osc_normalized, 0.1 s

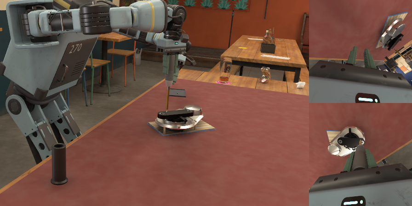R 560 -131 256, 0 0 -100, -51 -86 0, 31. L 480 262 125, 0 -59 -81, 44 -73 53, 22. Base. Camera 907 -1447 532, -28 92 -29, 95 31 6

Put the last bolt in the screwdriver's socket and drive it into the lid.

[0.000, 0.000, 0.000, 0.000, 0.000, 0.000, 0.61, -0.014, 0.142, -0.043, 0.114, -0.080, -0.143, 0.60, 0.000, 0.000, 0.000]
